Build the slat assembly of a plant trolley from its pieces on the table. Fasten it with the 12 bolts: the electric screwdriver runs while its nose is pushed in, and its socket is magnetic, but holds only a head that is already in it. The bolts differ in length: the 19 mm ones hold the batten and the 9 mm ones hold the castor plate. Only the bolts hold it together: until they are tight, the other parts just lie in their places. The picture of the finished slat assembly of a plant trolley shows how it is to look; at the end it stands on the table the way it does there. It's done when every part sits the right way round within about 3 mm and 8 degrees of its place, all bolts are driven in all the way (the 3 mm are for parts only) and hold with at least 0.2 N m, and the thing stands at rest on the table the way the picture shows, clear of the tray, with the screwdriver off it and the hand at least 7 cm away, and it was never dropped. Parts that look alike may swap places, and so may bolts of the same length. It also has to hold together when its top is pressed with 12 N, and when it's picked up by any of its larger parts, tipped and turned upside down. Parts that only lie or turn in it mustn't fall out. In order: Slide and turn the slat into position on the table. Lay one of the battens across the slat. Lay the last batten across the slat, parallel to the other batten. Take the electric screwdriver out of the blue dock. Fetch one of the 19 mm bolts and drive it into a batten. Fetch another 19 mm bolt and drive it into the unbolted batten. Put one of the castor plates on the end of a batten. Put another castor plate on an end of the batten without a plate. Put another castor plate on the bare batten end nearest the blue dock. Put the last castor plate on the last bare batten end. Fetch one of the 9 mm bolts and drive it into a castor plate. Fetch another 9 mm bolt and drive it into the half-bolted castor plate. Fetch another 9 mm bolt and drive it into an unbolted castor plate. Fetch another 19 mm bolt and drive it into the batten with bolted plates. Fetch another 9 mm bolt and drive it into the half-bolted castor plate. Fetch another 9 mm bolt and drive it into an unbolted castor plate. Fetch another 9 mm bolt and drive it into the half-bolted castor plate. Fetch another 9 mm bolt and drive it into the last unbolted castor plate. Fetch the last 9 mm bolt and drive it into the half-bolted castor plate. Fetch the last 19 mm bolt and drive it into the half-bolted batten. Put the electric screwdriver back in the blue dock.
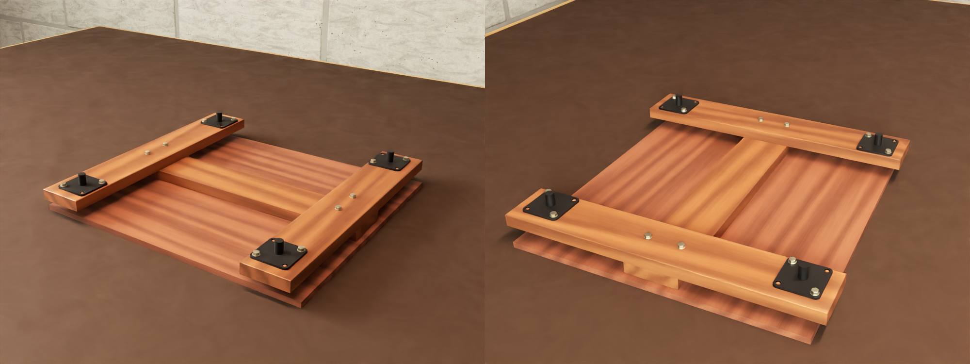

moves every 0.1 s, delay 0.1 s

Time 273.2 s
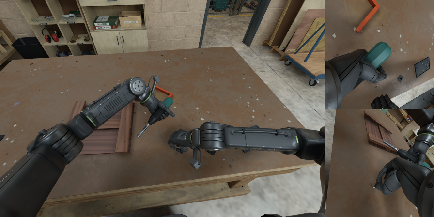C549 R514637314500600500420500559000t515535590i516544591m505537556r491535550l482534546e606582287 L511625347580532449502414449000t514475605i517469598m505464569r492468567l480469565e431590296

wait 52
R501501500500502500500t500501499r500499501
R503504502500504500500t499500500i500500501m500499503r500500502l500500501
R507508505500508500500t499496501i499504501m500499504r501498503
R511513508501512500500t499498501i499503501m500500503r501498503l500500501
R514516511501515500500t500494500i499506500m500500502r500498503l500500501
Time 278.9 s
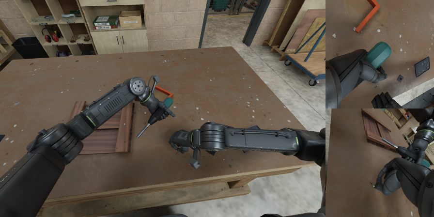C549 R515638315500600499423500563000t514533590i516546592m505536559r492534552l482534546e607583286 L511625347580532449502414449000t514475605i517469598m505464569r492468567l480469565e432590296

R515517513501515500500t501498500i500502500m500500502r500500503l501499504
R513515512500514500500t500495500i499504500m500500502e501503496
R510512510500511500500
R506507506
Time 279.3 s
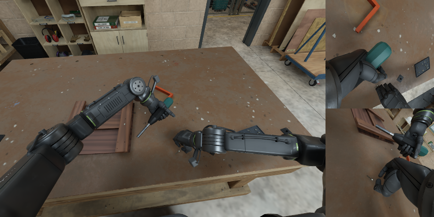C549 R520643320500600500434500575001t515529590i515550592m505536562r492533555l482533550e608585284 L511626348580532449502414449000t514475605i517469598m505464569r492468567l480469565e431590296

R503504503t500499500i500501500
hold
hold
hold
hold
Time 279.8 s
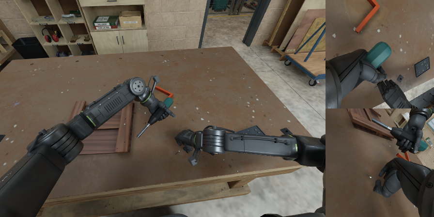C549 R521645321500600500437500578004t514527591i515551592m505536562r492533555l483533550e608585283 L511626348580532449502414449000t514475605i517469598m505464569r492468567l480469565e432590296

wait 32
R497501497
R493505493
R489508490
R488511489
R490511491501500499500
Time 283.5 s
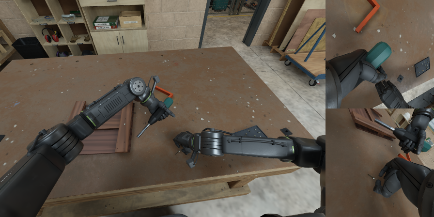C549 R519647319500600500437500577004t514527591i515551592m505536562r492533555l483533550e607587284 L511626348580532449502414449000t514475605i517469598m505464569r492468567l480469565e432590296

R494511494
R497509496
hold
hold
